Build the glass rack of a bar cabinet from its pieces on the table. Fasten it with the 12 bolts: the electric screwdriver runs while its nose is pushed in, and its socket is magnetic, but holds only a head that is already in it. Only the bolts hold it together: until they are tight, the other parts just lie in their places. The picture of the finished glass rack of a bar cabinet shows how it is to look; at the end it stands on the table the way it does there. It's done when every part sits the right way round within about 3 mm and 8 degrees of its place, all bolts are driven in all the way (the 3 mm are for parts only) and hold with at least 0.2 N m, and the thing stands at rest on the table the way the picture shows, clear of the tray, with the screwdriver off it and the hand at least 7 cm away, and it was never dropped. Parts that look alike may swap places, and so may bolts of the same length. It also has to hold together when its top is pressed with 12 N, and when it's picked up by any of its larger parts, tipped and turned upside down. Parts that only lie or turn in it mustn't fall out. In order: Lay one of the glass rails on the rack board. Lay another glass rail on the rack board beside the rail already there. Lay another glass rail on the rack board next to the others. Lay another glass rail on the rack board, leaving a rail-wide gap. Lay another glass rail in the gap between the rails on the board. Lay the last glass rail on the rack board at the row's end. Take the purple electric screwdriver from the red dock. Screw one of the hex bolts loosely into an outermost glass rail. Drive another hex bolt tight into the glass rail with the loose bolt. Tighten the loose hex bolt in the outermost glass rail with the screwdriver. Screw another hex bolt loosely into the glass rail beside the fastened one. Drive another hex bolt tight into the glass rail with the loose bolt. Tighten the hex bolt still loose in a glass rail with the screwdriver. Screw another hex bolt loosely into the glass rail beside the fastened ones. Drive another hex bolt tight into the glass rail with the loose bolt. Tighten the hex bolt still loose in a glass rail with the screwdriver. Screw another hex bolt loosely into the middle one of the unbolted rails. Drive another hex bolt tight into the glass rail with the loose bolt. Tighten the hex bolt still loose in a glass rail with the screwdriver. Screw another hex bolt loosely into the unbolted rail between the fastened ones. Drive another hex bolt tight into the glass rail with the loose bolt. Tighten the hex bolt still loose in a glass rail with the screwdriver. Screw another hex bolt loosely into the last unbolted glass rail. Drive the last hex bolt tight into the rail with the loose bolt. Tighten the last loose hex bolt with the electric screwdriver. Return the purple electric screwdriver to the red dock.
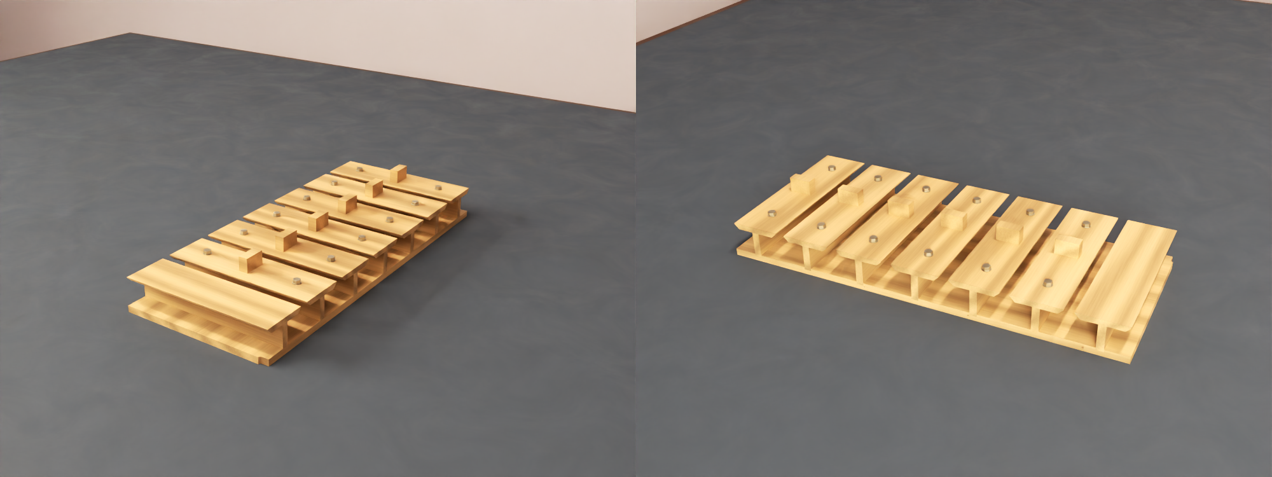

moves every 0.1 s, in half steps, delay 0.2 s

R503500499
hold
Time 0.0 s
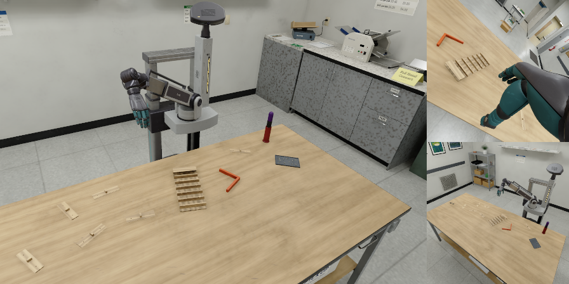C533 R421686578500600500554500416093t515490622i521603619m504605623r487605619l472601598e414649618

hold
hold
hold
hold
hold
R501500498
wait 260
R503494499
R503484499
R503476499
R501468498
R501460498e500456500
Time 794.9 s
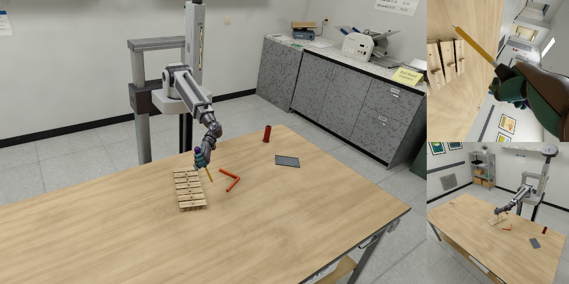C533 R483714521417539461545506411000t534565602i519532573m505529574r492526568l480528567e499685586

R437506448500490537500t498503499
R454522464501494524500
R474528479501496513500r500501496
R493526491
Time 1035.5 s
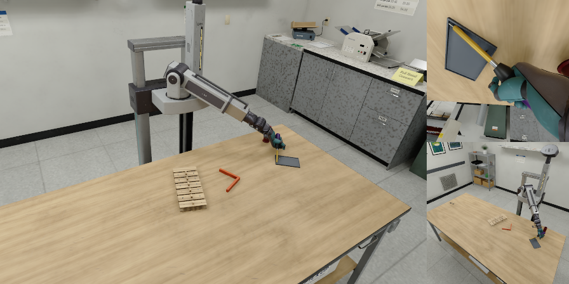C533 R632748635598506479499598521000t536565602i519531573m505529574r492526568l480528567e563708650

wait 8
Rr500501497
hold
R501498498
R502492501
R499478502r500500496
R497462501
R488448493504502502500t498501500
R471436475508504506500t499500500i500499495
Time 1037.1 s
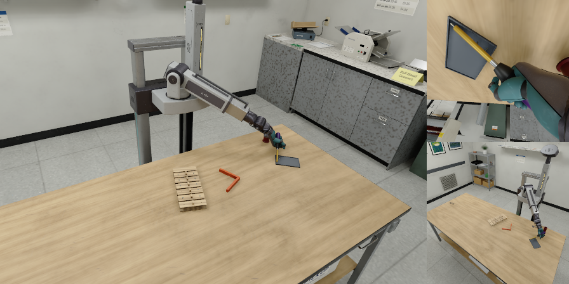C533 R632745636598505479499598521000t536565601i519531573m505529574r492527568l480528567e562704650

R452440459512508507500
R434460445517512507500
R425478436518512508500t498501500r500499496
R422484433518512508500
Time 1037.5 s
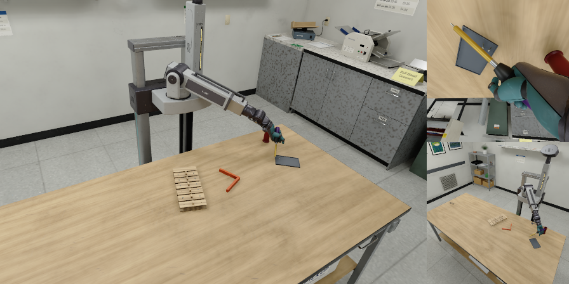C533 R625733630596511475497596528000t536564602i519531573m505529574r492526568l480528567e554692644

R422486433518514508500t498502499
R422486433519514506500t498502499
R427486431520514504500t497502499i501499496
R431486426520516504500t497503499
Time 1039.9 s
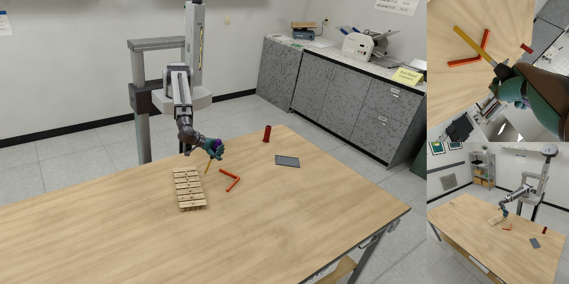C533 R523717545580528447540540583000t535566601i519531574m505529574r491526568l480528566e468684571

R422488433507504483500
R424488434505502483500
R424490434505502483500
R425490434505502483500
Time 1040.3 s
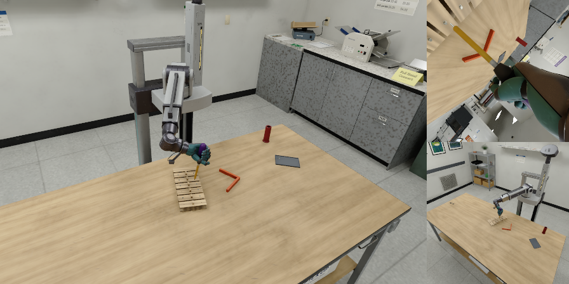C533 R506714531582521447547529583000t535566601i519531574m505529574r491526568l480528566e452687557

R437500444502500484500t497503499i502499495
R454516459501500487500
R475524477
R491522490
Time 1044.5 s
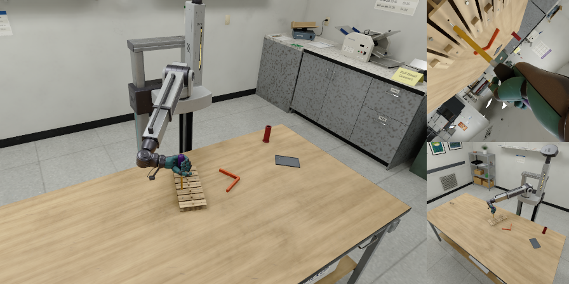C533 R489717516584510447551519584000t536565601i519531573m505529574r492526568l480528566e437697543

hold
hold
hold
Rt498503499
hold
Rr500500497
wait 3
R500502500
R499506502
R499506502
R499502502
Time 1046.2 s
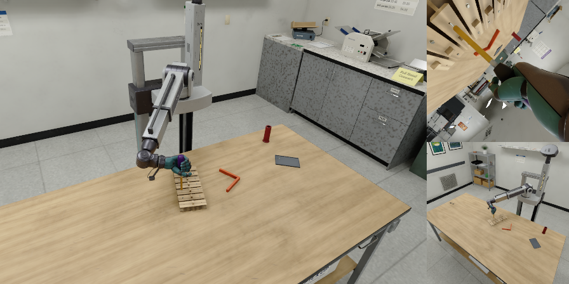C533 R488718517584510447551519584000t536565602i519531574m505529574r492526568l480528566e436698544

Ri501499496
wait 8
Rl502501487
hold
hold
hold
hold
Rt498502499
hold
hold
hold
hold
Ri500498496
hold
hold
hold
hold
hold
Ri501499495
hold
Rt499503499
Rl501501487
hold
Ri501499496
hold
Rl502501487
hold
R501498498
R502498496
Rt498503498
hold
R500500500
hold
Rt498503498
hold
hold
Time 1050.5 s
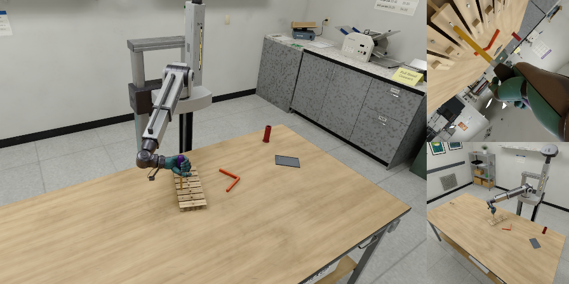C533 R488718516584510447551519584000t536565603i519532573m505529574r491526568l480528566e436698544

hold
hold
Rl502501486
hold
hold
hold
Ri502499496r499499497
hold
hold
hold
Rt498502499i501499495
hold
hold
Rr500500497
hold
hold
hold
Rt499503500i500499495
hold
hold
hold
Rt498503498r501501496
Rt498503497
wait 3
Rr499500497
Rl502501487
Ri501499496
hold
R502504501
R502506501
hold
hold
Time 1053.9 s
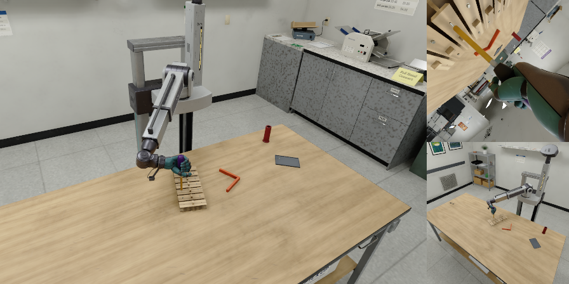C533 R489719516584510447551519584000t536566601i519532573m505529574r492526568l480528566e436699544

Rt498502499r500499497
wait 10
Rr500500496
Rt498502500
hold
hold
hold
Rt498502498
hold
hold
hold
hold
Ri501498496l501501487
hold
hold
Rl502501487
Rt499503499
hold
Ri501499496
hold
hold
Rr500501497
hold
hold
hold
Rt498503498
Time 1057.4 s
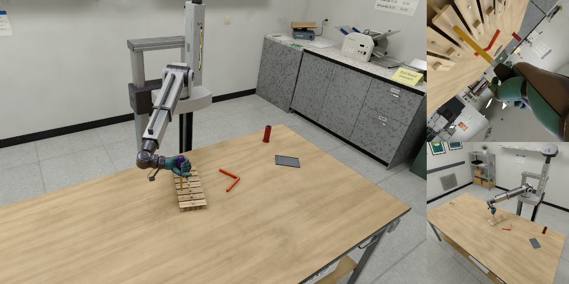C533 R489719516584510447551519584000t536565601i519532573m505529574r491526568l480528566e436699544

hold
Ri501500495r499500497
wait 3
R500500500
R500502500
R501504498i501499496r500499496
R501504498
R501504498
R500504500
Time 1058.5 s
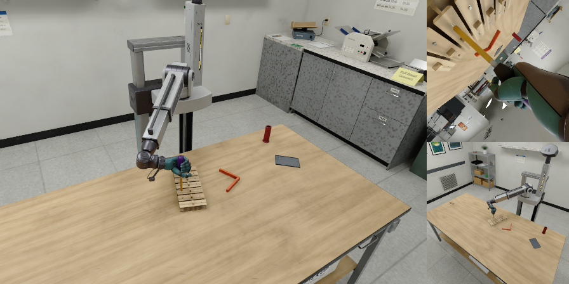C533 R488720516584510447551519584000t536565601i519532573m505529574r491526568l480528566e436699544

hold
hold
hold
hold
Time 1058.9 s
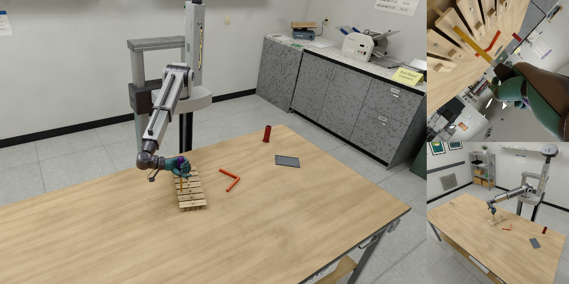C533 R488720516584510447551519584000t536565602i519531574m505529574r492526568l481528566e436700544

Ri501498496r501500497
hold
hold
Rt498503499
hold
Rr500500497l503501486
Ri501499495
hold
Rr499500497
Rl502501487
hold
hold
hold
Rl502501487
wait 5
Rr500500496
Ri500499495
hold
hold
hold
Rr501500497
hold
Ri501499495
hold
hold
hold
hold
Rr499500497
hold
Ri502499496
hold
hold
hold
Rt498502498
hold
hold
Ri501499495r500500496
hold
R501502498t499502500
R501504498
R501506498
R500508500
R500508500
Rt498502499i500499495l502501488
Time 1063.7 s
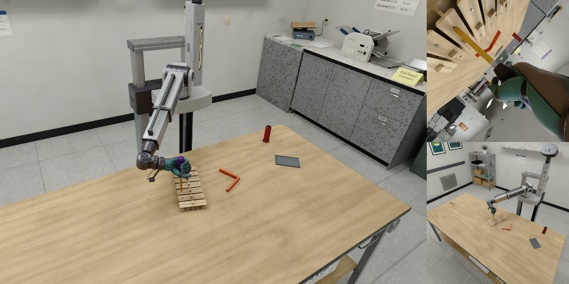C533 R488721516584510447551519584000t536565602i519532574m505529574r491526568l480528566e436700544

R501506498r501500496
Rt498501500
hold
Rt497501499
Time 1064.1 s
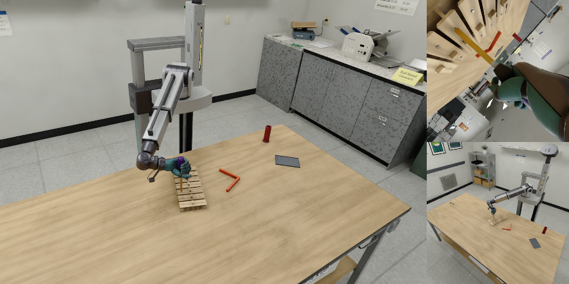C533 R488721516584511447551519584000t536565602i519532574m505529574r492526568l480528566e436700543

R500506500t497502499
hold
Ri501499495
hold
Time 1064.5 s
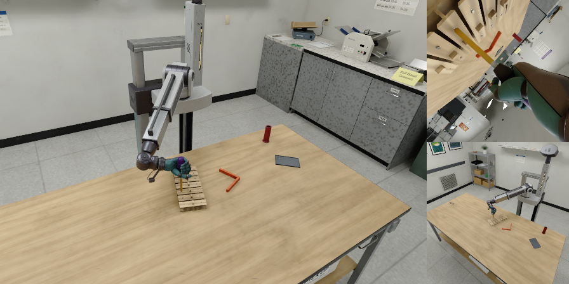C533 R488722517584511447551519584000t535564602i519532574m505529574r492526568l480528566e436700544

hold
R501506498t498503499i502499495
Rt498503498r500500497
hold
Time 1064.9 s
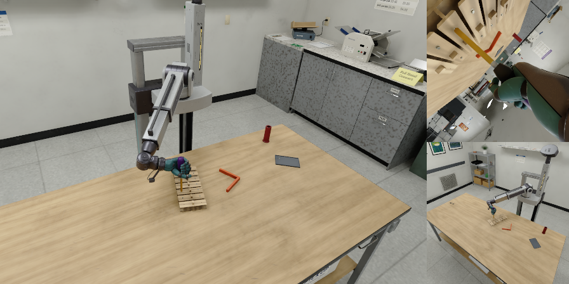C533 R488722516584511447551519584000t535565602i519532574m505529574r492526568l480528566e436701543

hold
hold
Rt497503499
R501506498
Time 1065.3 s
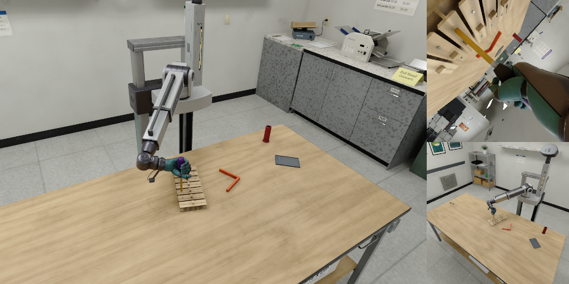C533 R488722516584511447551519584000t535565602i519532574m505529574r492526568l480528566e436701543

hold
R500506500
Ri502498495
hold
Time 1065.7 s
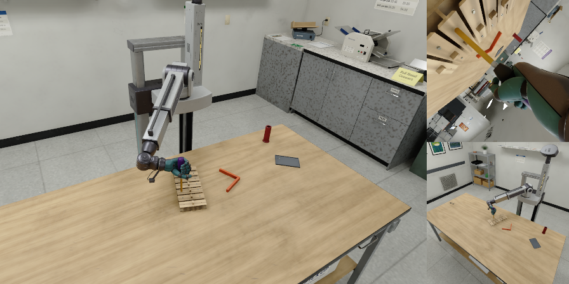C533 R488722516584511447551519584000t535565602i519532574m505529574r492526568l480528566e436701543

Rr499500496
Rt499502499
R501506498t499501500l502502488
hold
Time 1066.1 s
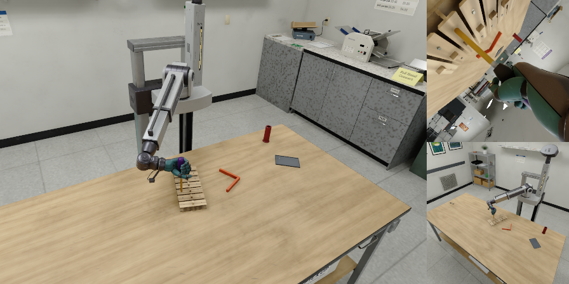C533 R488722517584511447551519584000t535565602i519531574m505529574r491526568l480528566e436701544

Rt499501499
Rt499501499r501500496l502501487
hold
R499506497i501499495
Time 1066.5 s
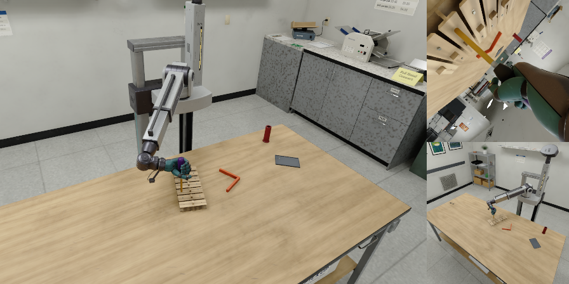C533 R488722516584511447551519584000t536564602i519531574m505529574r491526568l480528566e436701543

hold
R501506498
hold
R500506500
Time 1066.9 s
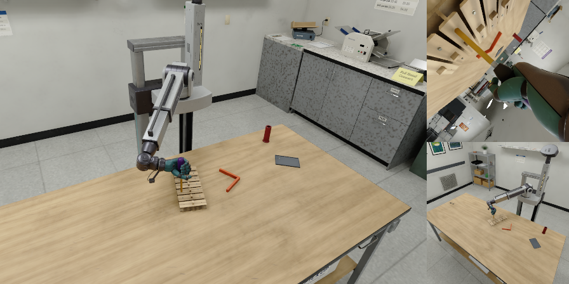C533 R488723516584511447551518584000t536564602i519531574m505529574r492526568l480528566e436701543

Ri500500494l502501486
hold
hold
hold
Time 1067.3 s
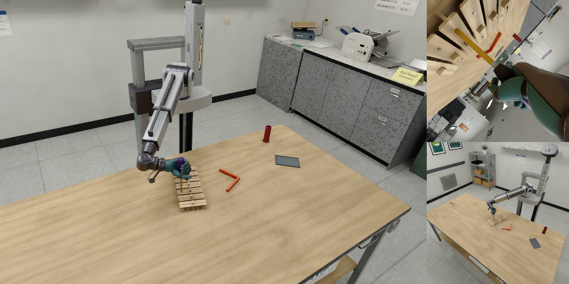C533 R488723517584511447551518584000t536564602i519531573m505529574r492526569l479528567e436701543

hold
Rl503501485
hold
hold
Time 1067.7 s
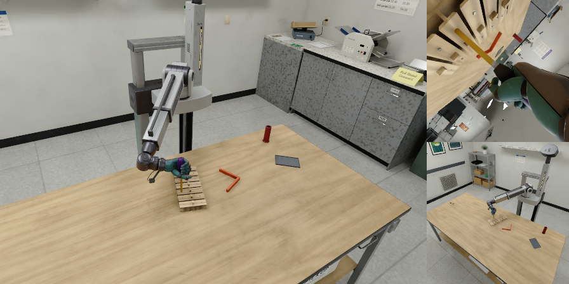C533 R488723517584511447551519584000t536564602i519531573m505529574r492526569l479528566e436701544

Ri501500495r500499496l502501485
hold
hold
hold
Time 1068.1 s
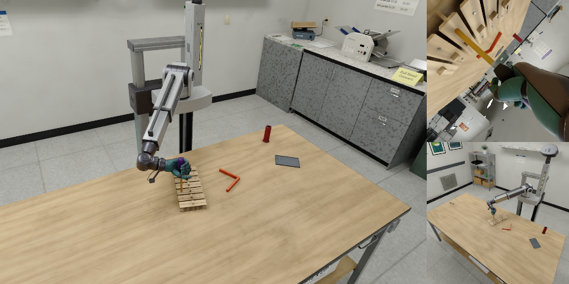C533 R488723517584511447551519584000t536564602i519531574m505529574r491526569l479528566e436701544

hold
Rr501500495
hold
hold
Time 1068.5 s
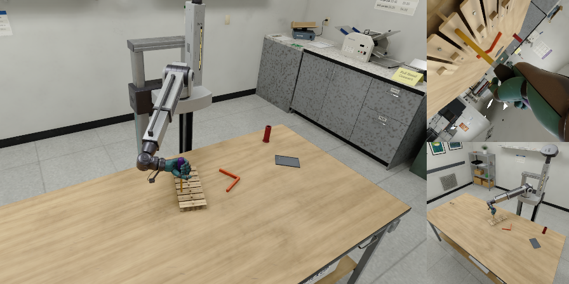C533 R488723517584511447551519584000t536564602i519531574m505529574r491526569l479528566e436701544

hold
Rl503501484
hold
hold
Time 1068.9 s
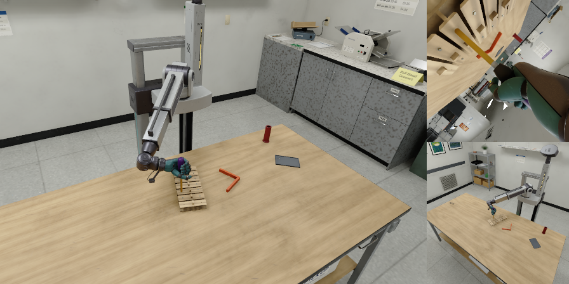C533 R488723517584511447551519584000t536564602i519531574m505529574r492526568l479528566e436701544

hold
hold
Ri502500494
hold
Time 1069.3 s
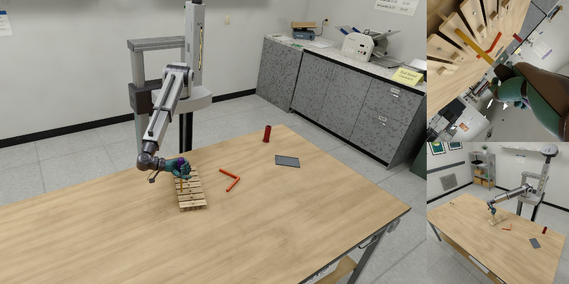C533 R488723517584511447551519584000t536564602i519531574m505529574r492526568l480528566e436701544

Rr500500495
hold
hold
hold
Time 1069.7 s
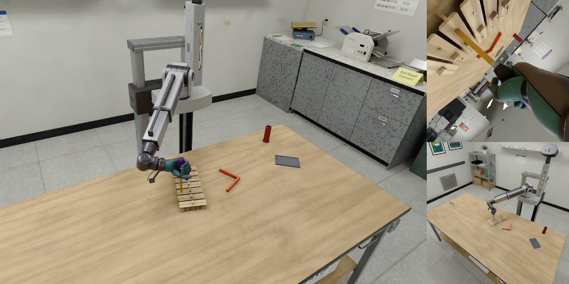C533 R488723517584511447551519584000t536564602i519531573m505529574r492526568l480528566e436701544

Ri501500495
hold
hold
Rl502501484
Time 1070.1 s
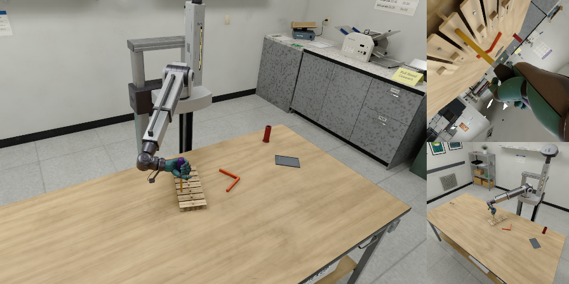C533 R488723517584511447551519584000t536564602i519532574m505529574r492526568l480528566e436701544

hold
Ri500500494
hold
hold
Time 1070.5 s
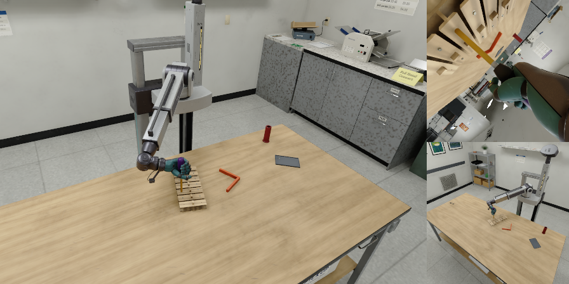C533 R488723517584511447551519584000t536564602i519532574m505529574r492526568l479528566e436701544

hold
hold
Rt498502499l503501484
hold
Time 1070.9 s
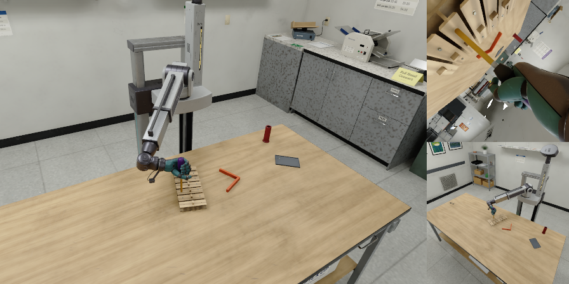C533 R488723517584511447551519584000t536564602i519532573m505529574r492526568l479528566e436701544

Rt497502499
Rt497502499i501499495
hold
Rt498503499
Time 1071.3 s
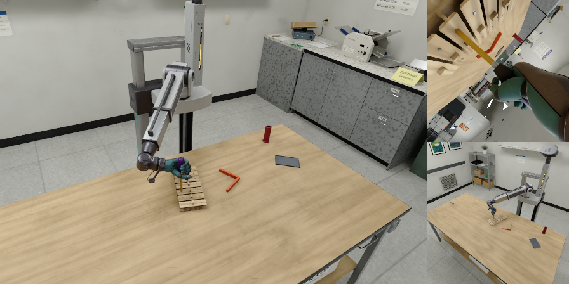C533 R488723517584511447551519584000t535565602i519532573m505529574r492526568l480528566e436701544

hold
hold
Rt497503499
R504504500497500501500i502499495
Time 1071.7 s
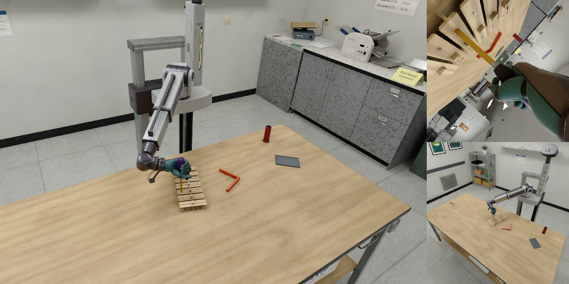C533 R488723517584511447551519584000t535565602i519532574m505529574r492526568l480528566e436701544

R510500502495500507500
R519498506494500515500
R528504510491500522500t499501499
R532510511489502528500i502499494
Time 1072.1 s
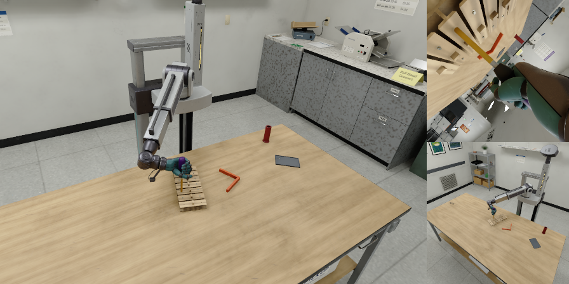C533 R491722517583515447549524584000t535565602i519532574m505529574r492526568l480528566e439698545

R535512510490502530500t499501499
R533514509490504530500
R529516508488504530500t499501500
R524514505489504526500
